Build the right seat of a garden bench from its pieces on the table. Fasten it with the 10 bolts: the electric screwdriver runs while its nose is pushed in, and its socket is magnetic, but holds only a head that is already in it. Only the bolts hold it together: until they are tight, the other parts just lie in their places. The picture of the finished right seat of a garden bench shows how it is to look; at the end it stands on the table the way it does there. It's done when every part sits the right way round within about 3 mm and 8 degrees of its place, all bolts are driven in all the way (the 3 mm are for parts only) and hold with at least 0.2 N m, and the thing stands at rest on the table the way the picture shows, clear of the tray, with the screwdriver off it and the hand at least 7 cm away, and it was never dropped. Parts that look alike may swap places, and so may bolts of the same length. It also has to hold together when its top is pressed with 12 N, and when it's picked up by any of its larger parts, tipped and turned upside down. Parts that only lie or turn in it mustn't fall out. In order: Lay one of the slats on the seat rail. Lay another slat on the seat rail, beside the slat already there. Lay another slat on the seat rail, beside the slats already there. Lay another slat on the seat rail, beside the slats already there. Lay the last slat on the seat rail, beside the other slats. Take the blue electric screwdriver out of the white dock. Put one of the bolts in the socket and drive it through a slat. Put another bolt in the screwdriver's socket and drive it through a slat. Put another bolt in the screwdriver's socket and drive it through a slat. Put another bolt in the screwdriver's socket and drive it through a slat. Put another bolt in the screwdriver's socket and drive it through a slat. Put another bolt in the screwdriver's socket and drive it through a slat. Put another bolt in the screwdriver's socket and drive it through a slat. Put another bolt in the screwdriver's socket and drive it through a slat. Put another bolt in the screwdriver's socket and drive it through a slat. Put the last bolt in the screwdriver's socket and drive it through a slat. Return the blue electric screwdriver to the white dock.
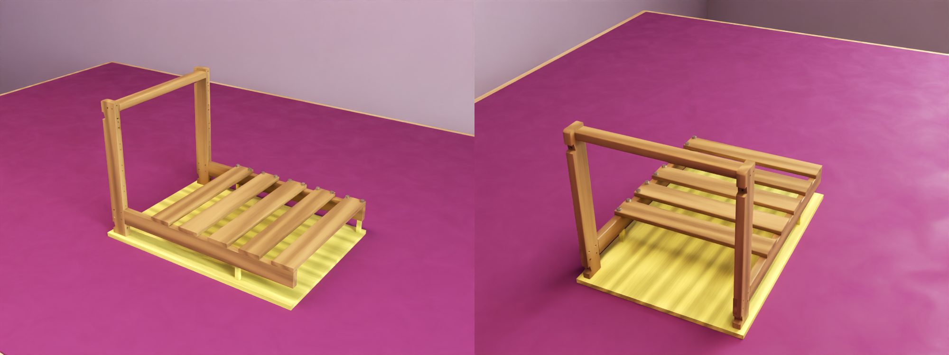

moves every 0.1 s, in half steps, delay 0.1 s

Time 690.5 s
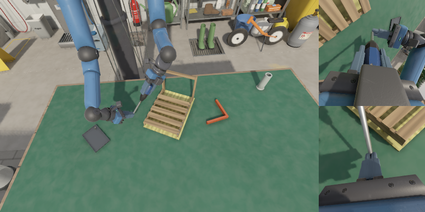C554 R446689371562569538552500415002e398620423 L467658384445578468433437460034e489621481

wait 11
R501500503500500500514
R501500503500500500507
hold
R500500500
hold
hold
hold
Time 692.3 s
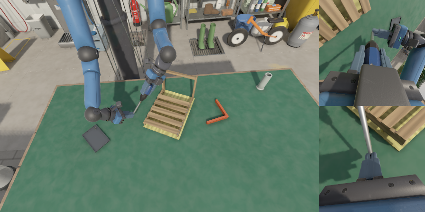C554 R446689371562569538552501415004e398620423 L467658384446578468433437460034e489621481

hold
R497496501
R490490496
R480486490497498501504 L504494500501500498500
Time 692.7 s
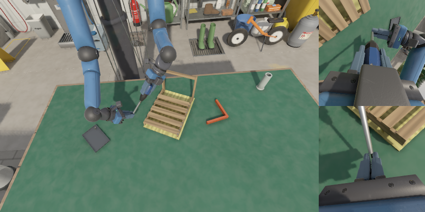C554 R446689371562569538552501415007e398620423 L467658384445577468434436460034e489621481

R469484486493494503500 L511490497502500497500
R451490484484488507500 L527480491502502492500
R431498483470478510500 L545472483506502487500
R416504479462470516500 L561460477510504480500
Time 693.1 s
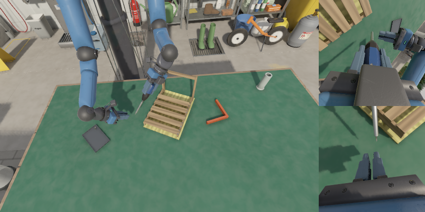C554 R437687368557574536558495419011e396621423 L472655382449580470430441460034e489620479

R412506479460464520500 L571454476513506475500
R415506478459460522500 L579454471514506469500
R417504475459458524500 L583458468516506465500
R417504475463456526500 L586468466516506465500
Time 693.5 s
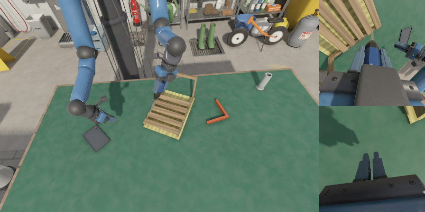C554 R418688363536590522580482442011e393623428 L488646376466592481418461457034e493613466

R416504477467454527500 L588478463516506465500
R415504478471456529500 L590484464517506468500
R413500477475458529500 L591488466515506472500
R423506481480464525500 L582494470512506477500
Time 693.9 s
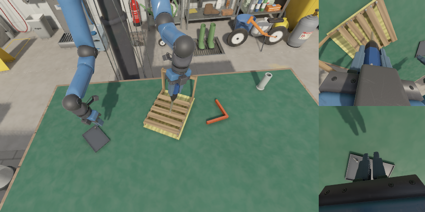C554 R399689358512599507596490475011e392624433 L507642368489599495410488458034e497601450

R443516486487476518500 L563498478509504482500
R466526491494488510500 L543506487505502489500
R485528493 L520514494
R497520498499498502500 L505514499
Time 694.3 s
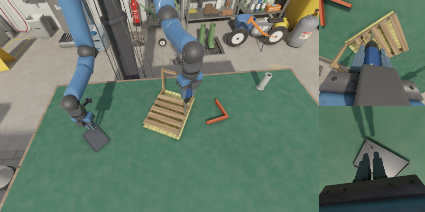C554 R389693355501600501600500491011e391624434 L520643364500600501408500460034e501590441

R500508500 L500506500
hold
hold
hold
hold
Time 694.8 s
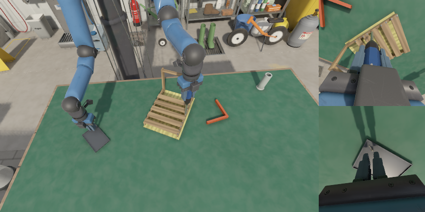C554 R389695354500600500600500492011e391624433 L520645364500600501408500460034e502590441

hold
hold
hold
hold
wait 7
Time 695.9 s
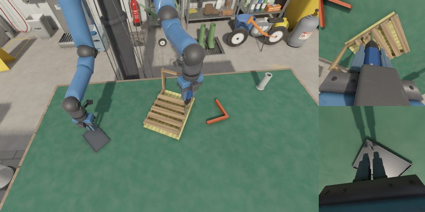C554 R389695354500600500600500491011e391624434 L520645364500600501408500460034e502590441

hold
hold
hold
hold
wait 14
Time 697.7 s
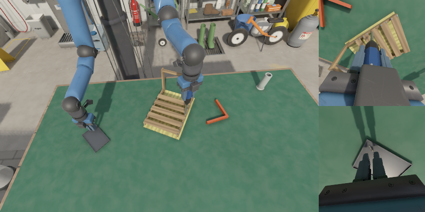C554 R389695354500600500600500491011e391624434 L520645364500600501408500460034e502590441

hold
hold
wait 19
R502508501500502500500 L501504503
R503516502 L501512505
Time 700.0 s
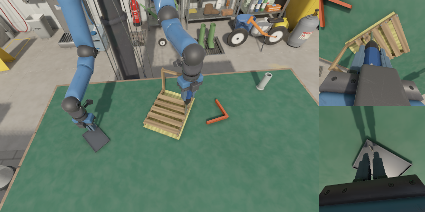C554 R389695354500600500600500491011e391624434 L520645364500600501408500460034e502590441

R503518502 L501514505
R504518500 L499510502
R503516499 L499506502
R502514501500502500497 L497504501
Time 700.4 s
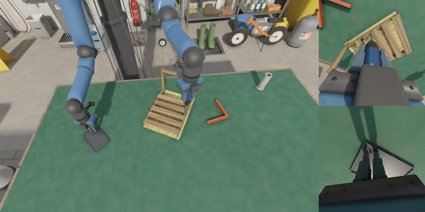C554 R390699354500600500600500491011e392624433 L520648364500600501408500460034e502591442

L500502500
R499502502498500499507 L500500500
hold
R500498500500500500497
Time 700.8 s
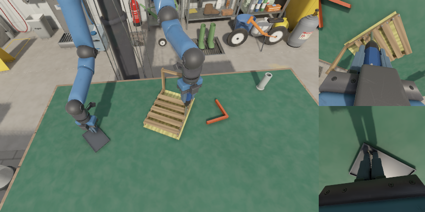C554 R390701354500600500599500490007e392624433 L520649364500600501408500460034e502591442

R500498500
hold
R499500502501500498507
R499500502500500500507
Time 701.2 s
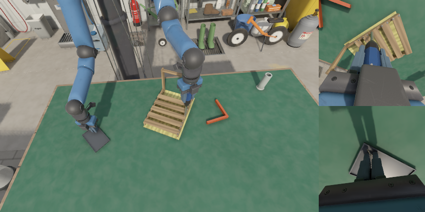C554 R390701354500600500599500490006e392624432 L520649364500600501408500460034e502591442

R500500500500500500507
R500498500
R502490501
R502482501500498500500
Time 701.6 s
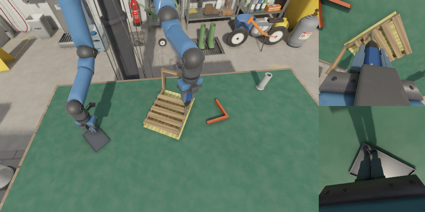C554 R390701354501600500599499490006e392624432 L520649364500600501408500460034e502591442

R504484498500484500500
R506488490500466500500
R508494486500452500500
R508498486500444500500
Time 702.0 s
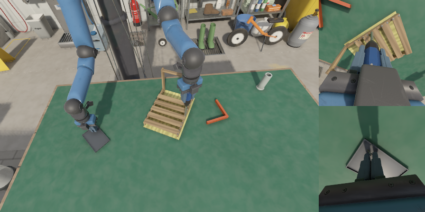C554 R391698353501600500600499508006e392624432 L520649364500600501408500460034e502591442

R508498486500442500500
R508500486500444500500
R506504490500456500500
R504506493500472500500
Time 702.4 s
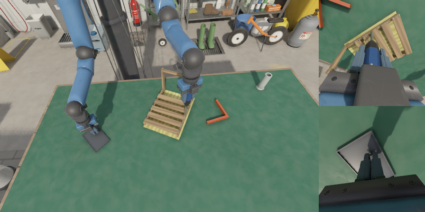C554 R393698350500600501588499548006e392623428 L520649364500600501408500460034e502591442

R502510497498486499500
R502514501498496499514
R501510503500500500506
hold
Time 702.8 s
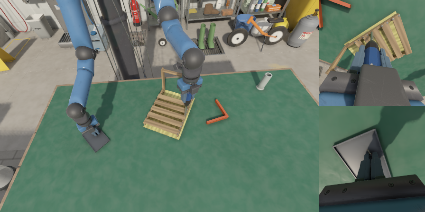C554 R393701349501600500583499556007e392622427 L520649364500600501408500460034e502591442

R500500500
R500500500500500500497
R500498500500500500497
hold
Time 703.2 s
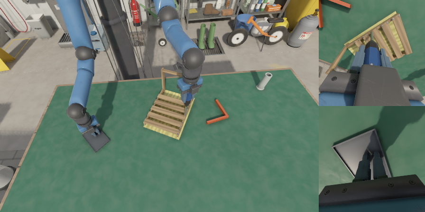C554 R393701349501600500583499556013e392622427 L520649364500600501408500460034e502591442

R499490502500500500497
R499482502
R500480500500508500500
R499484502500520500500
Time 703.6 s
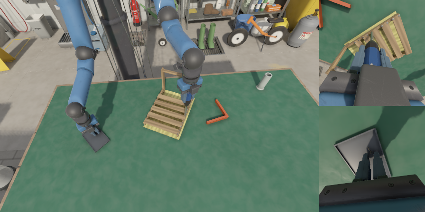C554 R393698349501600500583499555012e392622427 L520649364500600501408500460034e502591442

R496490502500536500500
R495496504500550500497
R495498504500558500500
R494496506500560500500
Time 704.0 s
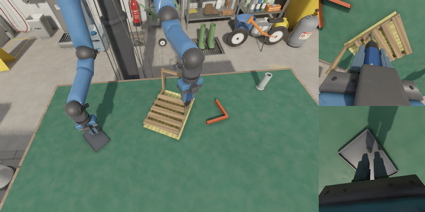C554 R393697350500600500596499528014e392622428 L520649364500600501408500460034e502591442

R495496504500560500500
R495496504500560500500
R496496502500560500500
R496498502500560500500
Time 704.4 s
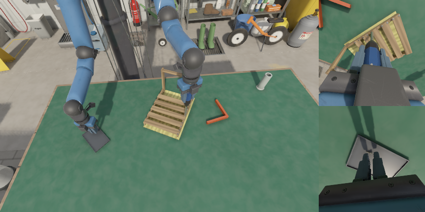C554 R392696350500600501598500482011e392623429 L520649364500600501408500460034e502591442

R496498502500560500500
R495500504500558500500
R497500505500558500500
R498498503500560500500
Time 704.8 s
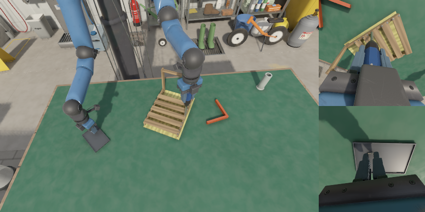C554 R391696351500600501580500440011e392623429 L520649364500600501408500460034e502591442

R498496503500560500500
R496498502500560500500
R495498504500560500500
R495498504500558500500
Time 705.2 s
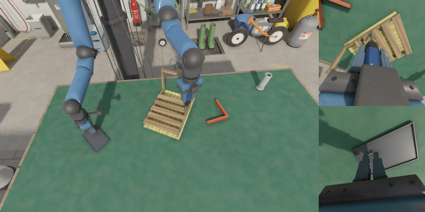C554 R390696351501600501545500411011e392623430 L520649364500600501408500460034e502591442

R497498505500558500500
R497498505500560500500
R495496504499560502500
R496496502499560502500
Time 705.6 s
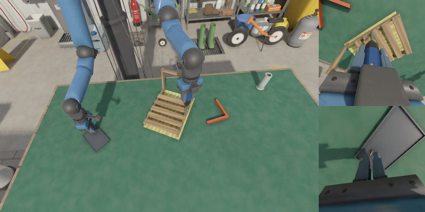C554 R389695352501600501501501400011e391623431 L520649364500600501408500460034e502591442

R496496502500560500500
R495496504500558500500
R495498504498546499500
R496498502500532500500
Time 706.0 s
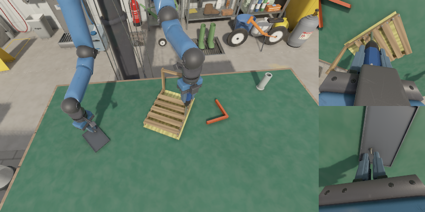C554 R389695353500600501458501409011e391624432 L520649364500600501408500460034e502591442

R499498502500516500500
hold
R499500502
hold
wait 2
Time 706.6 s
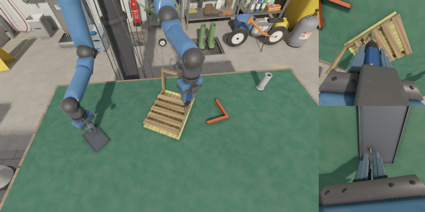C554 R388695353500600500449500414011e391624432 L520649364500600501408500460034e502591442

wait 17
R500500500500500500503
R501508503
R500516504
R500520504
R499520502500500500497
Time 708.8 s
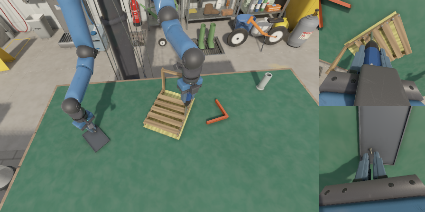C554 R388697353500600501449501414014e391624432 L520649364500600501408500460034e502591442

R499518502
R500514500
R500508500
hold
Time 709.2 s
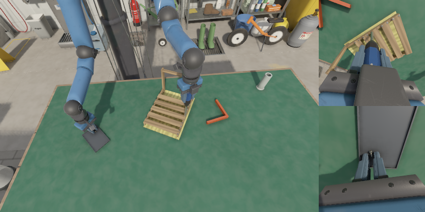C554 R388701354500600501449501414011e391623431 L520649364500600501408500460034e502591442

hold
R499498502500500500497
hold
R500500500500500500497
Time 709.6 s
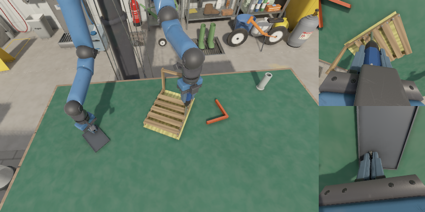C554 R388701354500600501449501414007e391623431 L520649364500600501408500460034e502591442

R500500500
hold
hold
R499494502
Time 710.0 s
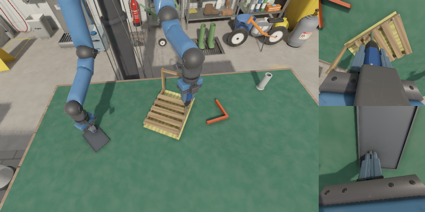C554 R388701354500600501449501414002e391623431 L520649364500600501408500460034e502591442

R499486502
R500480500
R500478500
R500482500
